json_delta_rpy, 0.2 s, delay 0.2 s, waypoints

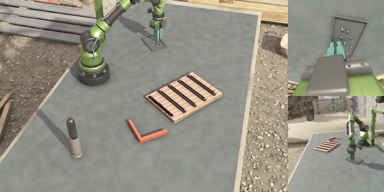R 238 413 32, 0 -1 -100, -48 -88 1, 10. Camera 716 -1380 1203, -23 71 -66, 96 29 -2

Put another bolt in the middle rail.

{"arm": {"position": {"x": -13.8, "y": 7.3, "z": -13.5}, "rotation": {"roll": 0.0, "pitch": 0.0, "yaw": -0.4}}}
